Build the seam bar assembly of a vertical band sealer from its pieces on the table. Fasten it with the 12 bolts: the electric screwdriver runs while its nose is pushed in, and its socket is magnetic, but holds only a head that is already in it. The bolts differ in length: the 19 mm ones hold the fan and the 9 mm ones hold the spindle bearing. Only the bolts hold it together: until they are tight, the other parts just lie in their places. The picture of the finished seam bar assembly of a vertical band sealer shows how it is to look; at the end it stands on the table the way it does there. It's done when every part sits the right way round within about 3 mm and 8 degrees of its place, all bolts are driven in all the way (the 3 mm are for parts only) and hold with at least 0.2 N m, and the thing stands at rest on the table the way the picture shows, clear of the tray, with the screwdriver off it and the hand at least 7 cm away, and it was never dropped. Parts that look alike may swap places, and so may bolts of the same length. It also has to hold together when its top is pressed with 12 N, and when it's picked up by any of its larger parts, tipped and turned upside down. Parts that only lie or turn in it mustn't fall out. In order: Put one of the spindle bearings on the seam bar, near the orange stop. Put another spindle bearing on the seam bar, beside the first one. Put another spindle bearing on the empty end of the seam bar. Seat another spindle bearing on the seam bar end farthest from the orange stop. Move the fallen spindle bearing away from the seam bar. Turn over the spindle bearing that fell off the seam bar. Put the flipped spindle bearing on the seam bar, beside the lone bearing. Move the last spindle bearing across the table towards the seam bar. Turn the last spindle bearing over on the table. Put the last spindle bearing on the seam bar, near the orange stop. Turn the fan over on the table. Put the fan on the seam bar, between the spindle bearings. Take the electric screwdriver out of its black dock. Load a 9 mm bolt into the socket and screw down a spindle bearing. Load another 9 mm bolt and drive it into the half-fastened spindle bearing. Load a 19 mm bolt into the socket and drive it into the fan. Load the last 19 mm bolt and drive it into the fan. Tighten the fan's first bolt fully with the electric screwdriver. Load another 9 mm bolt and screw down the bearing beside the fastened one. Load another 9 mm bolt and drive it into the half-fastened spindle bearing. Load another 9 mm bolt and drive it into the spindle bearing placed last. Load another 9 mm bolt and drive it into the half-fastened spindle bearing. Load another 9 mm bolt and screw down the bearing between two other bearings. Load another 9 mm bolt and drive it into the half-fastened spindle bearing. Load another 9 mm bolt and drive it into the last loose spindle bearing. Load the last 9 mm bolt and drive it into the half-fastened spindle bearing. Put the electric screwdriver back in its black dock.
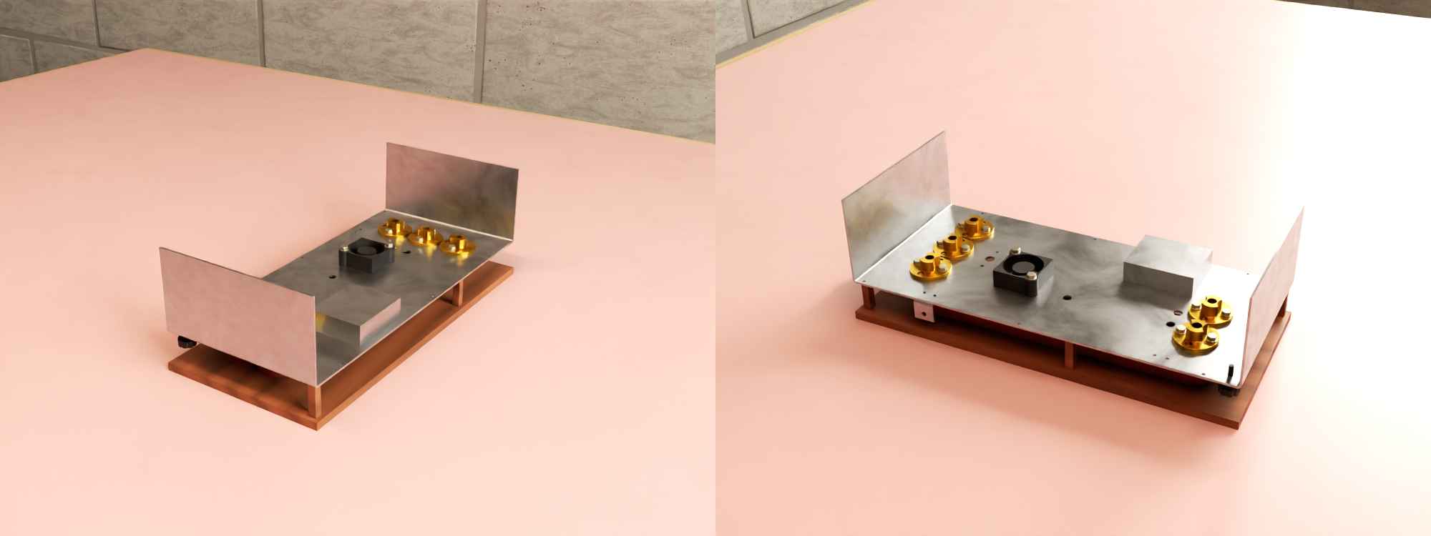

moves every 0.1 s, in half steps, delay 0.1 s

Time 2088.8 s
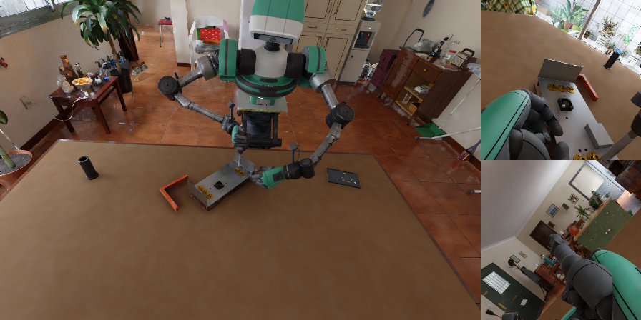C542 R530634424588491453453487413000t566594580i522536569m505532558r489529554l473536568e428624502 L531668411437550560569500572001t518465606i518441607m506457574r490460566l478461560e626626466

R499478502 L544498505473524490500
R501472503 L549496506472526488500
R502470501e494484494 L550494507472526488500t500501500i500499500e521474497
R500470500 L552496508472526488500
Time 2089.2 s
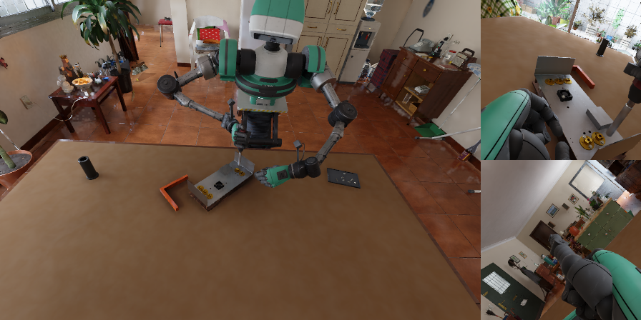C542 R530631424588491453453487413000t566594580i522536569m505532558r489529554l473536568e427622502 L538668412449562559579506562001t518465606i518441607m506457574r490460566l478461560e628623466

R500470500 L550496507472528488500
R502470501 L549498506472528488500
R507472500 L548496508473528490500
R514474500 L549498509475530491500
